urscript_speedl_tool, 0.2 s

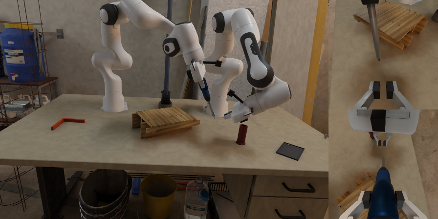R 191 210 972, 40 91 -7, -24 3 -97, 36. L 315 356 949, -79 55 28, 34 1 94, 9. Camera 515, 2 33 94, 100 -5 0

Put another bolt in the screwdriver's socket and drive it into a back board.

speedl(in_tool([-0.100, -0.092, -0.059, -0.01, -0.14, 0.00]), a=5) # right
rq_move(169) # right
speedl(in_tool([-0.033, 0.056, -0.114, -0.98, -0.30, 0.73]), a=5) # left
rq_move(224) # left
